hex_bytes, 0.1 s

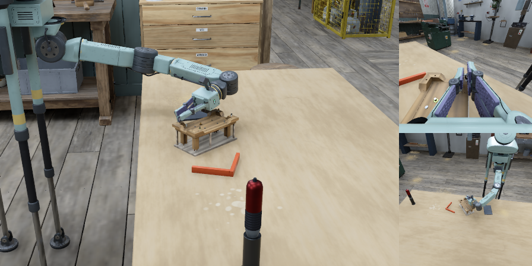R -62 648 1600, -69 24 -69, -71 0 71, 6. Base. Camera 760, 0 41 91, 100 0 0

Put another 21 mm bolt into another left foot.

800800800800800800EBF800800800
